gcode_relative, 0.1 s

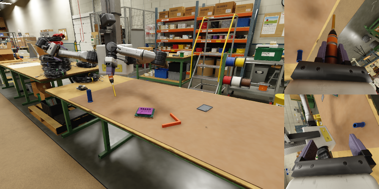R 365 -280 425, -20 84 -50, 44 -38 -82, 92. L 446 177 308, 36 -2 -93, 93 3 36, 31. Base. Camera 1393 707 537, -89 -29 -35, -30 96 -2

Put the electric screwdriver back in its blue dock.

T2 G91 G1 X-9.8 Y-22.6 Z0.7 A-1.3 B1.1 C-1.7 S20.6
